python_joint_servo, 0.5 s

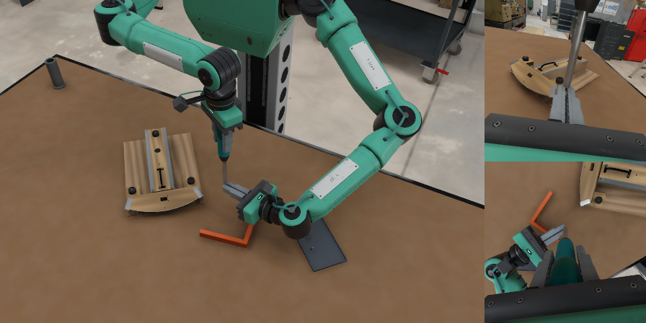R joints 95 -14 -84 63 -88 96 -73, 561 220 276, 0 0 -100, -50 -86 0, 34. L joints 48 54 -66 81 -27 74 -103, 562 232 113, -17 -97 -15, -98 18 0, 3. Torso joints 611. Base. Camera 1224 630 1034, -60 -33 -73, -47 88 0
right.servo_j([1.655, -0.237, -1.466, 1.100, -1.541, 1.677, -1.273])
right.gripper.move(0.034)
left.servo_j([0.834, 0.941, -1.148, 1.409, -0.465, 1.293, -1.792])
left.gripper.move(0.003)
torso.move(0.611)
base.move(0.000, 0.000, 0.000)

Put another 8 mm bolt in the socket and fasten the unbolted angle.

right.servo_j([1.652, -0.239, -1.468, 1.094, -1.540, 1.676, -1.277])
right.gripper.move(0.001)
left.servo_j([0.776, 0.898, -1.105, 1.348, -0.363, 1.362, -1.856])
left.gripper.move(0.004)
base.move(0.000, 0.000, 0.001)
